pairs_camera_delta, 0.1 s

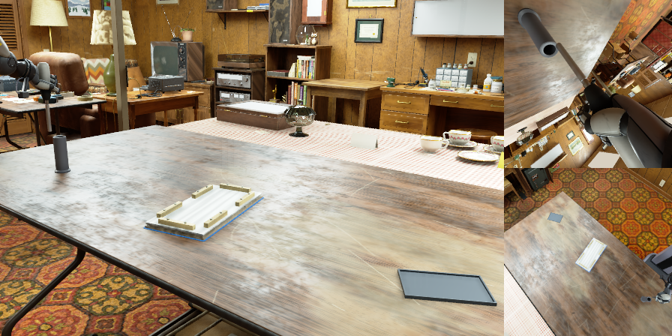R -574 -249 1469, 84 5 54, -54 13 83, 0, tips 31 55 85, 17 30 60, 5 28 61, -8 25 59. Base. Camera 438, 1 -96 -27

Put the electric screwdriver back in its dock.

position x=+10 y=+0 z=+8 rotation rx=-0.1 ry=+0.0 rz=+0.2 thumb thumb_x=-2 thumb_y=+5 thumb_z=-3 index index_x=+1 index_y=+7 index_z=-15 middle middle_x=+0 middle_y=+8 middle_z=-20 ring ring_x=-1 ring_y=+9 ring_z=-21 | base forward=+0 left=+0 turn_left=+0.0
